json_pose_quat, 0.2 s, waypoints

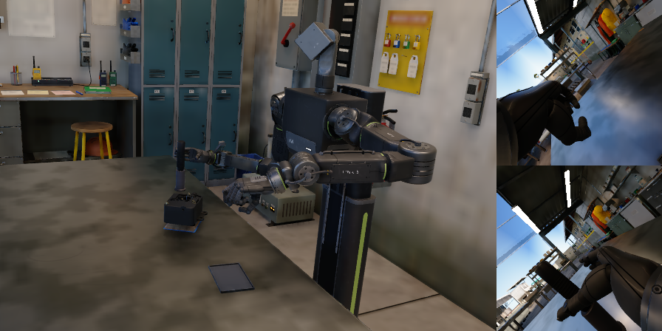R 357 -518 147, 76 64 8, 63 -76 16, 81, tips 13 -10 103, 18 89 104, 3 89 105, -11 90 102, -23 85 87. L 541 370 257, 39 -16 -91, -84 34 -42, 9, tips 15 -24 90, 15 -55 91, 6 -37 62, -8 -34 55, -18 -33 50. Base. Camera 1020 1375 699, -43 -86 -28, -90 43 6
{"right": {"position": [0.357, -0.518, 0.147], "rotation": [0.198, -0.618, -0.283, -0.707], "gripper": 0.081, "thumb": [0.013, -0.010, 0.103], "index": [0.018, 0.089, 0.104], "middle": [0.003, 0.089, 0.105], "ring": [-0.011, 0.090, 0.102], "little": [-0.023, 0.085, 0.087]}, "left": {"position": [0.541, 0.370, 0.257], "rotation": [0.121, -0.545, 0.810, -0.180], "gripper": 0.009, "thumb": [0.015, -0.024, 0.090], "index": [0.015, -0.055, 0.091], "middle": [0.006, -0.037, 0.062], "ring": [-0.008, -0.034, 0.055], "little": [-0.018, -0.033, 0.050]}, "base": [0.000, 0.000, 0.000]}

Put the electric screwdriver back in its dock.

{"done": true}
